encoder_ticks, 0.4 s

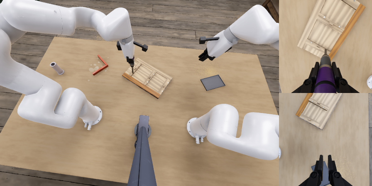R joints 71 -55 -63 137 -30 70 -62, 419 -299 231, -1 35 -94, 100 1 0, 11. L joints 92 -27 -59 139 -22 54 -41, 396 119 186, 1 -11 -99, -100 -1 -1, 29. Camera -100 7 785, 41 5 -91, 12 -99 0
2859,1423,1329,3606,1710,2845,1344,11,3096,1745,1378,3624,1799,2660,1578,29

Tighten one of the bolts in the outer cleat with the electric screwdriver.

2859,1423,1329,3606,1710,2845,1344,11,3098,1746,1373,3631,1797,2656,1570,0
